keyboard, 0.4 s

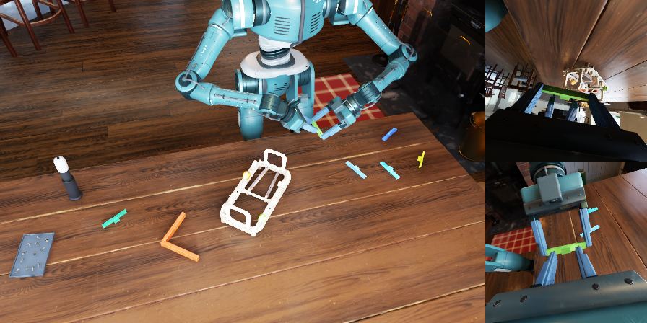R 266 898 1043, 76 61 22, 27 0 -96, 36. L 299 916 1053, -76 61 -22, 27 0 -96, 85. Base. Camera 1074, 2 72 69, 100 -2 0

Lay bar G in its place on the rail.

R> d11 f10 w3 L> x10
